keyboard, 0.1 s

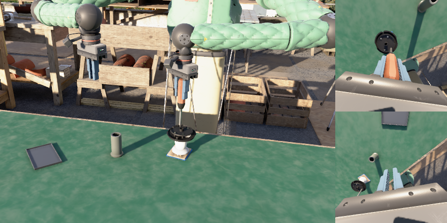R -258 385 1118, 0 100 0, -76 0 65, 12. L 61 436 1087, 0 100 -1, -63 0 77, 29. Base. Camera 668, 1 42 91, 100 -3 0

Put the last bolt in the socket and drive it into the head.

L> x29
